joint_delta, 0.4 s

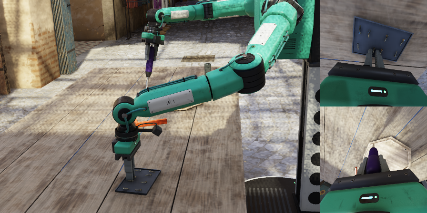R joints 80 42 -82 96 -97 78 -82, 649 -182 200, 15 20 -97, -69 -68 -24, 33. L joints 42 63 -47 57 74 -78 -16, 562 698 15, 0 0 -100, 7 100 0, 9. Torso joints 643. Base. Camera 268 1773 589, 17 -94 -31, -99 -16 -5

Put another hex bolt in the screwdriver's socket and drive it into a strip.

R525435481433511567500490 L499500500500501500500501 B500500500
